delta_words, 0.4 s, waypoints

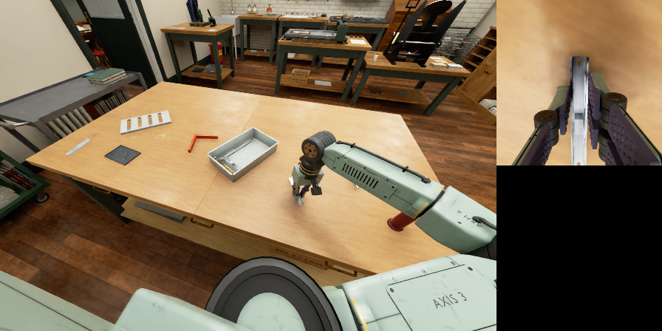R 197 546 355, 0 100 0, -99 0 -14, 15. Base. Head 17 47. Camera 1342, 0 73 68, 100 0 0

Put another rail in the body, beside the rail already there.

R left 24 up 53 away 25 ccw 5 close 8 B500500500
